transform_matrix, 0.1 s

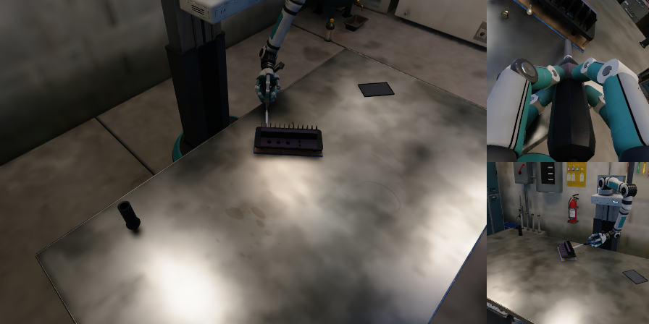R 379 -5 53, 62 -74 -28, -78 -55 -29, 27, tips 0 -19 146, 20 -6 146, 13 19 146, -14 19 147, -20 -6 146. Base. Camera 1103 -917 973, -45 47 -76, 73 69 -1
matrix: -0.064 -0.783 0.618 0.379 -0.398 -0.548 -0.736 -0.005 0.915 -0.294 -0.277 0.053; gripper: 0.027; thumb: 0.000 -0.019 0.146; index: 0.020 -0.006 0.146; middle: 0.013 0.019 0.146; ring: -0.014 0.019 0.147; little: -0.020 -0.006 0.146
base: 0.000 0.000 0.000

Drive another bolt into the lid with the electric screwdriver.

matrix: -0.064 -0.783 0.619 0.380 -0.399 -0.549 -0.735 -0.006 0.915 -0.294 -0.277 0.054; gripper: 0.013; thumb: 0.001 -0.007 0.139; index: -0.008 0.013 0.123; middle: -0.009 -0.008 0.122; ring: 0.015 -0.003 0.124; little: 0.004 0.000 0.132
